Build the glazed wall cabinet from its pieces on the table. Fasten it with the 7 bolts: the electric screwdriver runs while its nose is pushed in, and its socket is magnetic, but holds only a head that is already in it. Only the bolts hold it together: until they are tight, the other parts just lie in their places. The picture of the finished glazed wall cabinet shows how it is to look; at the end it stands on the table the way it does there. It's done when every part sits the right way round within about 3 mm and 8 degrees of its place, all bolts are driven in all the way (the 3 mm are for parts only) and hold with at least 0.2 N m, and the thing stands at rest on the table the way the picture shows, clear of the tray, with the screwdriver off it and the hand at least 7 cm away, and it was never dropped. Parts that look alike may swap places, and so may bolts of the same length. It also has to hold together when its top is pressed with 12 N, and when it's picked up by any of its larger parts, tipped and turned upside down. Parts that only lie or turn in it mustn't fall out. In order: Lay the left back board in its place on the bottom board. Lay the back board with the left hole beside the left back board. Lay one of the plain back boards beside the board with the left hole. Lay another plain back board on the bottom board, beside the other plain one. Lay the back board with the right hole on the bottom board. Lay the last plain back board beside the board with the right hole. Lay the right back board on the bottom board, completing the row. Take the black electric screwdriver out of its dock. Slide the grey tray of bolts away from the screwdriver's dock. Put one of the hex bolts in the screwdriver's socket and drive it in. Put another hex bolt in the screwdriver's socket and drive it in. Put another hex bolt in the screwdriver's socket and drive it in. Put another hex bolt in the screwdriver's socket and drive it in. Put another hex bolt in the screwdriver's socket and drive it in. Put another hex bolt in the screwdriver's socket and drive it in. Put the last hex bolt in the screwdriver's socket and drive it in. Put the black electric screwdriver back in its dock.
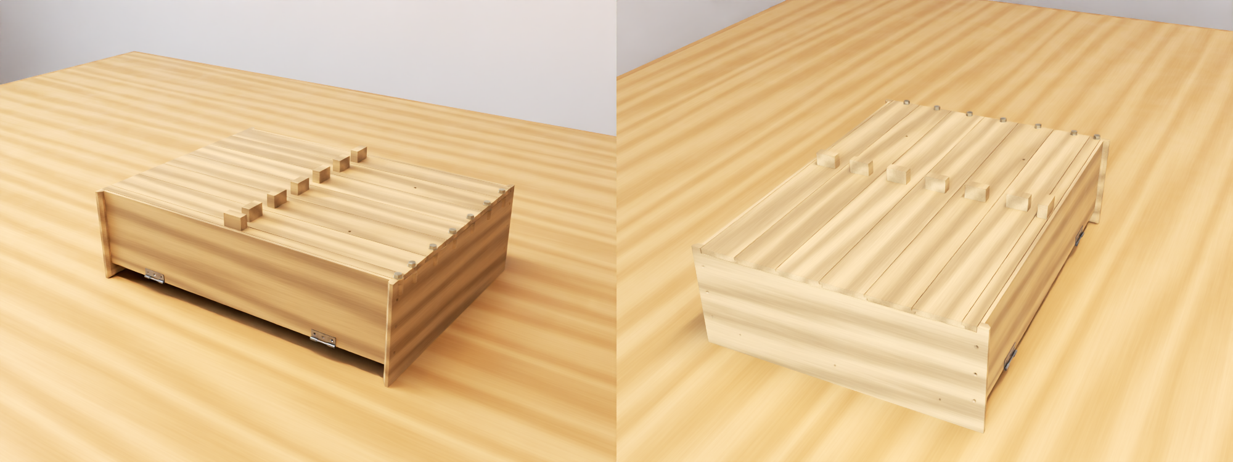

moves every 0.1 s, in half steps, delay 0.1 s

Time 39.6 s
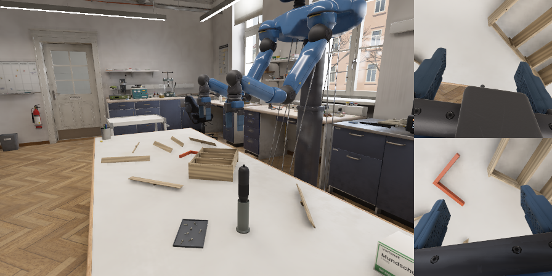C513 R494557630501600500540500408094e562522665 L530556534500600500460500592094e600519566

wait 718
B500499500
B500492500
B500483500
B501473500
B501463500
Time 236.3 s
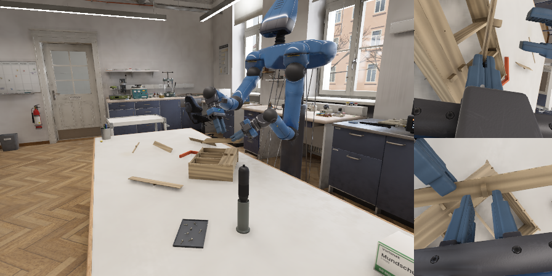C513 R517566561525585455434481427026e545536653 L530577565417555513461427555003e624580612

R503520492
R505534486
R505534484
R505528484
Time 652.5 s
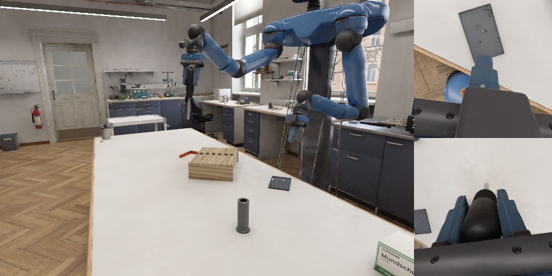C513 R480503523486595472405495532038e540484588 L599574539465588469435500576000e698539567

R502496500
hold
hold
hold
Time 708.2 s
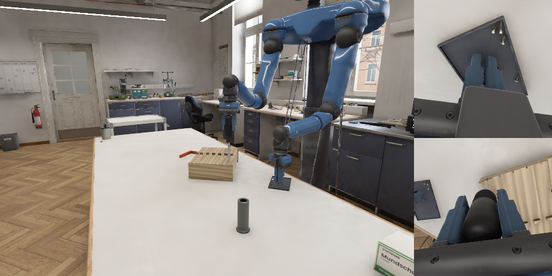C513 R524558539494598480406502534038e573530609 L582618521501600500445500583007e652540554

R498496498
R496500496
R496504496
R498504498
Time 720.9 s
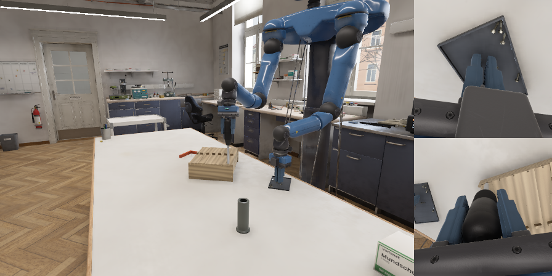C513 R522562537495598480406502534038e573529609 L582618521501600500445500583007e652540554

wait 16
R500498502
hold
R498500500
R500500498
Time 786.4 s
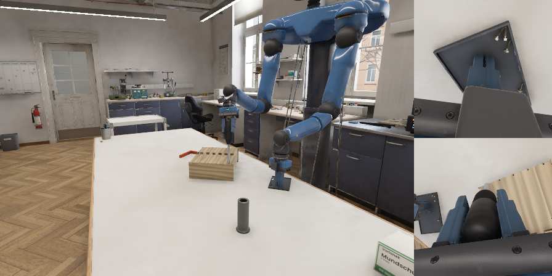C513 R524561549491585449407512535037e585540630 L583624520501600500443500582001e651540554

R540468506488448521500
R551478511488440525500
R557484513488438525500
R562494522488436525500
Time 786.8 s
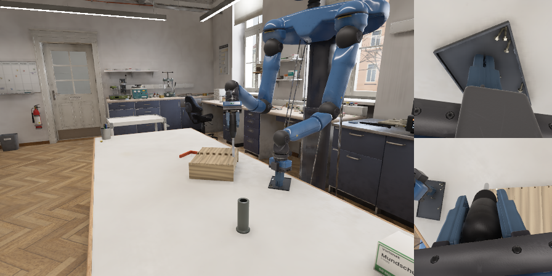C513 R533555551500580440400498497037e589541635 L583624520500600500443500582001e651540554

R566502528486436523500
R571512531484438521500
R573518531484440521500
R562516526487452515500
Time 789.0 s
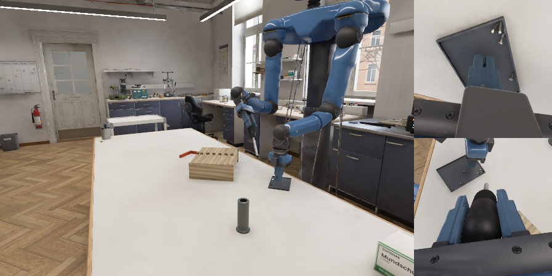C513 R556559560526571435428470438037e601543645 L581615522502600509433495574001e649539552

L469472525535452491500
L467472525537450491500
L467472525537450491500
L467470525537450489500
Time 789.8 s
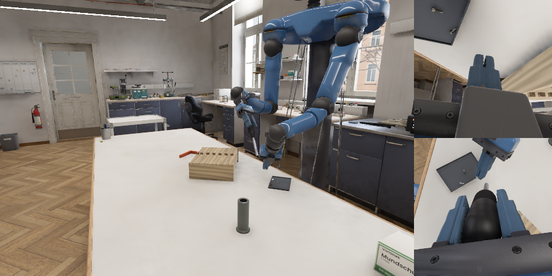C513 R556559560526571435428470438037e601543645 L565602533489581558401487499001e636532541

L468474515531458493500
L479480512522468496500
L489486509512480497500
L496492504506492499500
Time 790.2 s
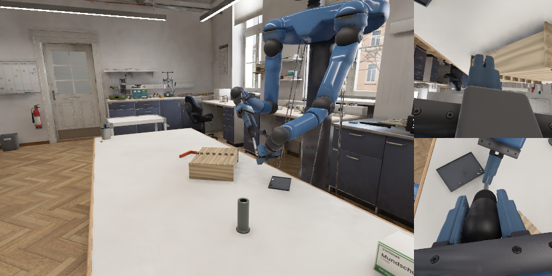C513 R556559560526571435428470438037e601543645 L560598535477571567404494473001e637532540

hold
L500500500
hold
hold
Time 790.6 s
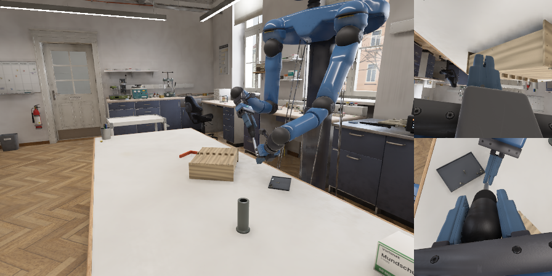C513 R556559560526571435428470438037e601543645 L560598535476570568404494473001e637532539

hold
hold
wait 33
R500500500
R500504496
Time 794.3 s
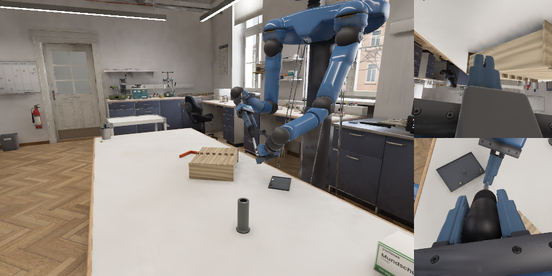C513 R556559560526571435428470438037e601543645 L560598535477570567404494473001e637532539

R501508494
R503508494 L500498500
R503508494
R502504496
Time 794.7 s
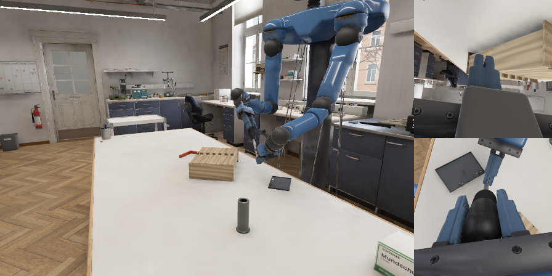C513 R556561558526571435428470438037e601543645 L560598535477570567404494473001e636532539

R502500498
R502500498
R502500498500504496500
R500500498501516488500
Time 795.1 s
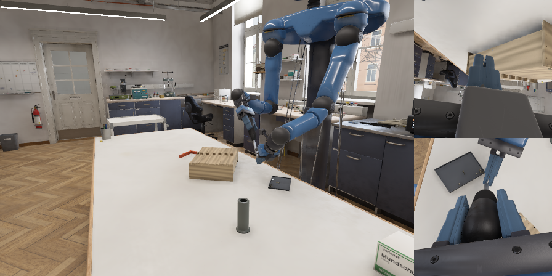C513 R557562558526571435427471439037e601543645 L560598535477570567404494473001e636532539

R500500500504528480500
R500500500504532478500
R500500500504530478500
R498500498504530478500
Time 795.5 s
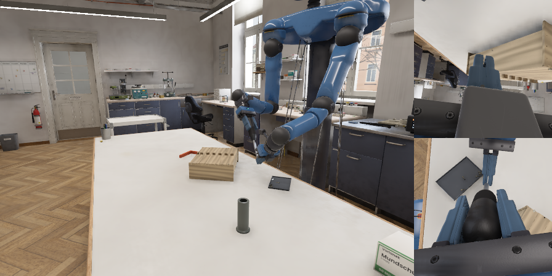C513 R556562558522569431412485456037e603543647 L560598535477570567404494473001e636532539

R498500498506532478500
R500500498506532478500
R500500498504530478500
R500500498504530478500
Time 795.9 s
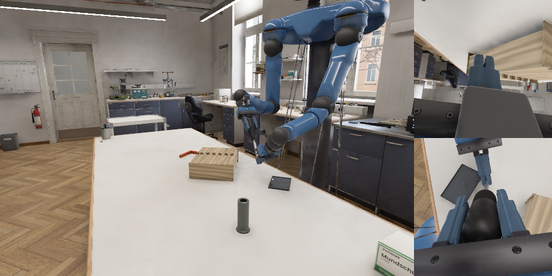C513 R556562558516569429402501478037e606543649 L560598535477570567404494473001e636532539

R498500498504530478500
R498500498504530478500
R500500500506530478500
R500500500506530480500
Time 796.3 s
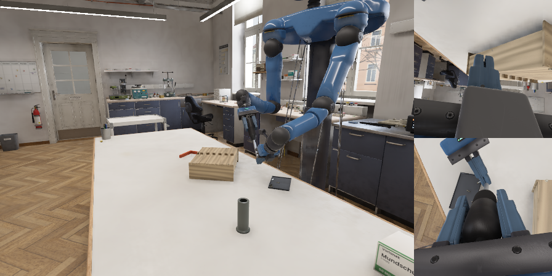C513 R555562558511569429402517502037e607543650 L560598535477570567404494473001e636532539

R500500498504526482500
R500500498501514490500
hold
hold
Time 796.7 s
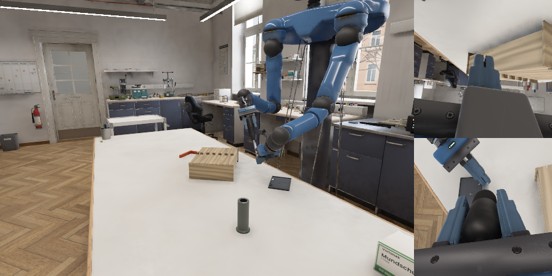C513 R555562558508570429404525514037e608543651 L560598535477570567404494473001e636532539

hold
hold
hold
hold
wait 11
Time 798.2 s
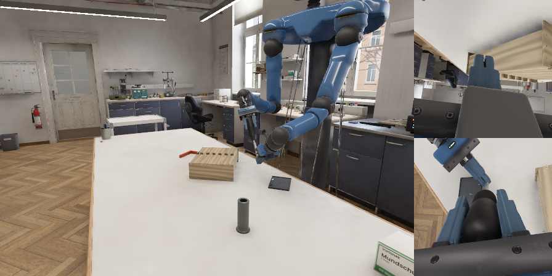C513 R555562557508570429404525514037e608543651 L560598535477570567404494473001e636532539

hold
hold
hold
hold
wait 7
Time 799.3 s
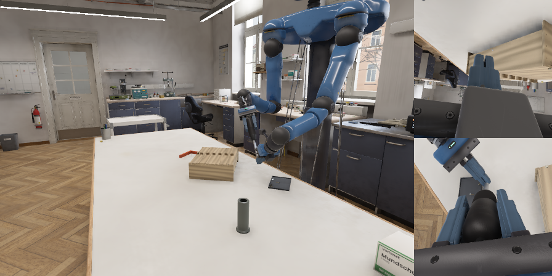C513 R555562557508570429404525514037e608543651 L560598535477570567404494473001e636532539

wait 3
R500498500
R500496502
R500494502
R498496500
hold
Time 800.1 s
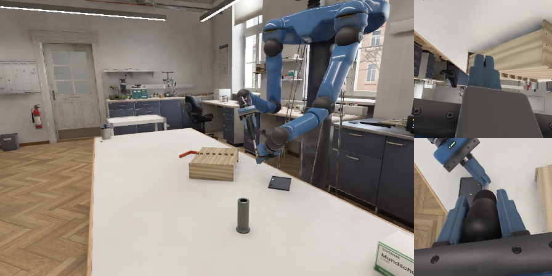C513 R555561558508570429404525514037e608543651 L560598535477570567404494473001e636532539

R498500500
hold
R500500498
R502498498499490508500
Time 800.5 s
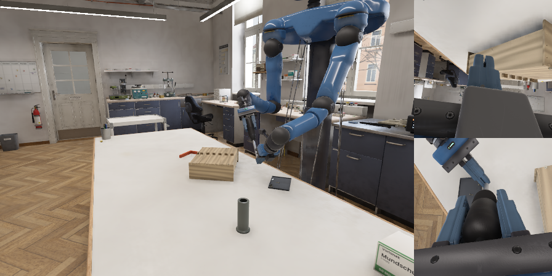C513 R554562557508570429404525514037e607543651 L560598535477570567404494473001e636532539

R504498500496476516500
R504500500494470520500 L502498500
R504498500494470522500
R504498500496468522500
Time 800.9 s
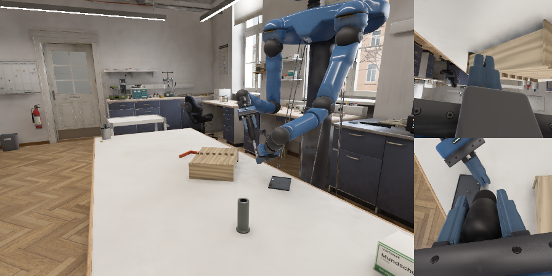C513 R555562557512569429401514496037e606543649 L560598535476570567404494473001e637532539

R504498502496468522500
R504498502496470522500
R504498502496470520500
R502498502496468520500
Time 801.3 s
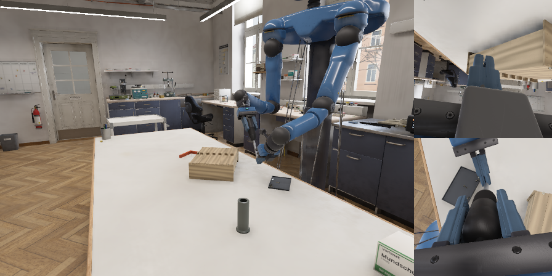C513 R556562557518569430404497473037e604543648 L560598535476570568404494473001e637532539

R502498502496468522500
R502498502496468522500
R502498502496470520500
R502498502496470520500
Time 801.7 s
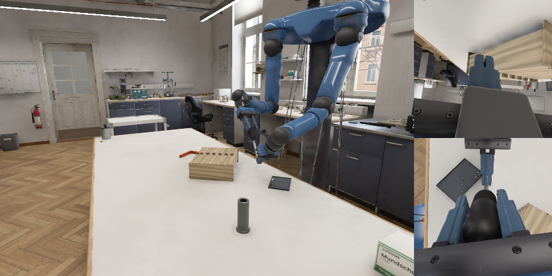C513 R556562557523570433415481451037e602543646 L560598535476570568404494473001e637532539

R504498502496470520500
R502496502497480514500
R502496500499492506500
hold
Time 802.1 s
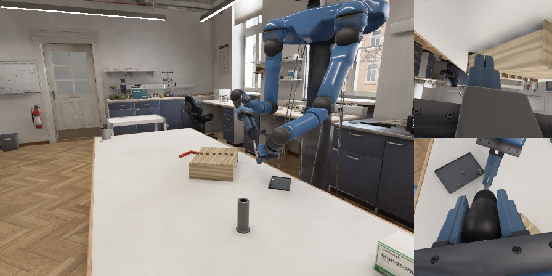C513 R556562558527571435428470438037e600543644 L560598535476570568404494473001e637532539

hold
R500498502
hold
hold
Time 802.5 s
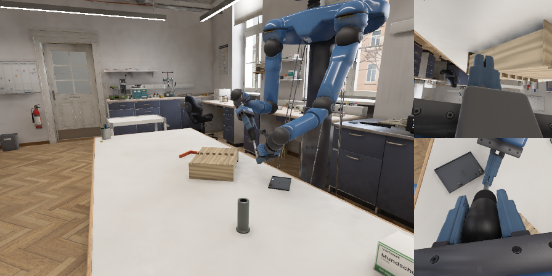C513 R556562558527572435428470438037e600543644 L560598535477570568404494473001e637532539

hold
hold
hold
hold
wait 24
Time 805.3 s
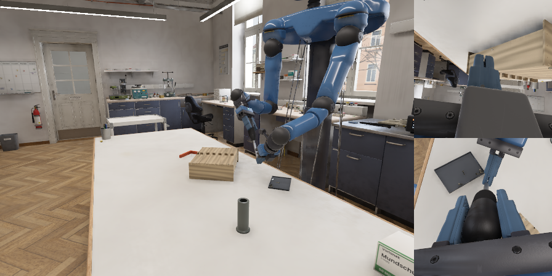C513 R556562558527572435428470438037e600543644 L560598535477570568404494473001e637532539

hold
hold
hold
hold
hold
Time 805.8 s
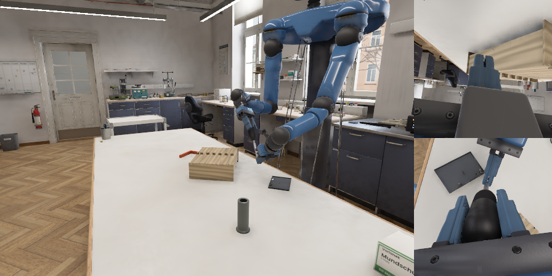C513 R556562558527572435428470438037e600543644 L560598535477570568404494473001e637532539

hold
hold
hold
hold
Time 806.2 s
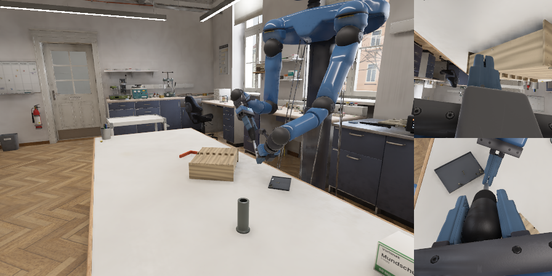C513 R556562558527572435428470438037e600543644 L560598535477570568404494473001e637532539

hold
hold
hold
hold
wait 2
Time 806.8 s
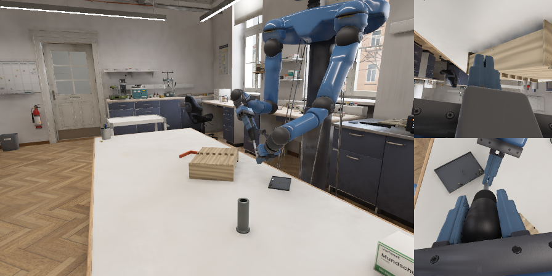C513 R556562558527572435428470438037e600543644 L560598535477570568404494473001e637532539

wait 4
L500500500500500500514
L500500500500500500508
R502498500
hold
hold
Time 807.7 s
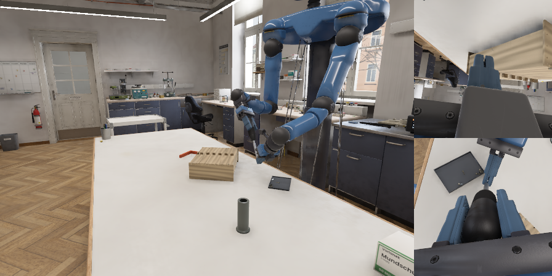C513 R556562557526572436428470438037e600543644 L560598535477570568404494473010e636532539

hold
L503492494
L508480481
L515476473498504502500
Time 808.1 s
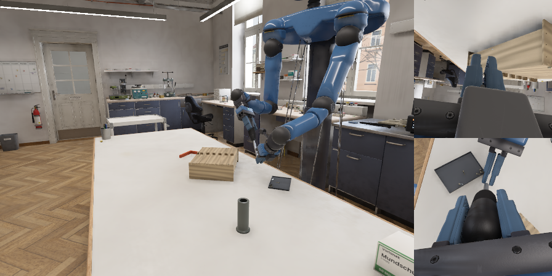C513 R556562557527572436428471437037e600543644 L561596533477570567404494473008e637532539

L518478476495514506500
R498490504 L520490484491530511500
R493478509500502500500 L519506494487546515500
R480470504506514497500 L520516502482556518500
